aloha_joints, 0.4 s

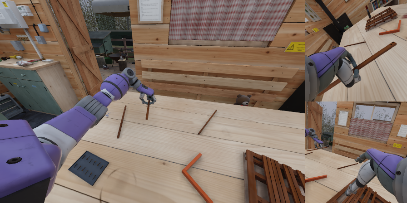R joints 29 57 19 116 99 -58 -8, 474 -265 232, 18 56 -81, 83 36 43, 96, tips 15 -10 124, 23 101 126, 6 104 125, -10 40 66. L joints 86 44 -24 50 87 -88 -70, 600 366 122, 3 -10 -99, -49 87 -10, 0, tips 19 -36 106, 20 -58 107, 6 -45 63, -10 -43 56. Torso joints 378. Base. Head 34 35. Camera 175 50 515, 68 46 -57, 56 -83 0
[1.493, 0.768, -0.423, 0.876, 1.512, -1.534, -1.213, 0.00, 0.019, -0.036, 0.106, 0.020, -0.058, 0.107, 0.006, -0.045, 0.063, -0.010, -0.043, 0.056, 0.499, 0.995, 0.326, 2.027, 1.734, -1.019, -0.139, 1.00, 0.015, -0.010, 0.124, 0.023, 0.101, 0.126, 0.006, 0.104, 0.125, -0.010, 0.040, 0.066, 0.378, 0.000, 0.000, 0.000, 0.597, 0.609]

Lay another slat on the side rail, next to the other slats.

[1.298, 0.769, -0.259, 1.129, 1.671, -1.420, -0.893, 0.00, 0.020, -0.043, 0.103, 0.020, -0.050, 0.103, 0.006, -0.045, 0.063, -0.010, -0.043, 0.056, 0.654, 0.918, 0.120, 1.984, 1.738, -0.933, 0.003, 0.45, 0.016, 0.029, 0.125, 0.023, 0.086, 0.129, 0.006, 0.085, 0.125, -0.010, 0.040, 0.062, 0.378, 0.000, 0.000, 0.000, 0.594, 0.611]
